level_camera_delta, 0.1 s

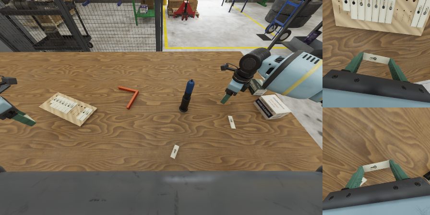R 344 431 372, 2 100 3, 64 -4 77, 72. L -561 390 218, 1 100 0, 87 -1 -50, 72. Base. Head 0 55. Camera 1246, 0 82 57, 100 0 0

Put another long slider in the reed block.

R500477465497500502496 L531503528500546501496 B500500500
